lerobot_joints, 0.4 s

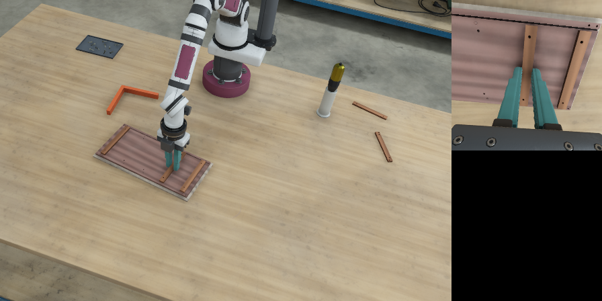R joints 2 48 91 -14 47 -5, 448 -20 790, 0 -2 -100, 15 99 -2, 14. Camera 1196 291 1781, -65 -14 -75, -31 95 9
{"j1.pos": 2.1, "j2.pos": 48.3, "j3.pos": 91.5, "j4.pos": -13.5, "j5.pos": 46.5, "j6.pos": -4.5, "grip.pos": 17}

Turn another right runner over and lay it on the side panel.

{"j1.pos": 2.1, "j2.pos": 48.4, "j3.pos": 91.4, "j4.pos": -13.5, "j5.pos": 46.4, "j6.pos": -4.5, "grip.pos": 37}
